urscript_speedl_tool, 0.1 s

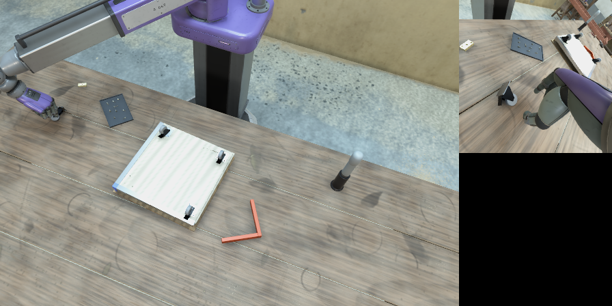R -617 1029 798, -15 99 2, 99 16 -4, 25, tips 15 17 122, 15 78 123, 6 36 87, -9 32 78, -18 33 70. Base. Camera 1107, 5 85 53, 100 -5 0

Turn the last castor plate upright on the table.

speedl(in_tool([0.005, -0.004, -0.010, 0.12, 0.27, 0.13]), a=5)
rq_move(187)
set_thumb([0.000, 0.000, 0.000])
set_index([0.000, 0.000, 0.000])
set_middle([0.000, 0.000, 0.000])
set_ring([0.000, 0.000, 0.000])
set_little([0.000, 0.000, 0.000])
set_base([0.000, 0.000, 0.00])
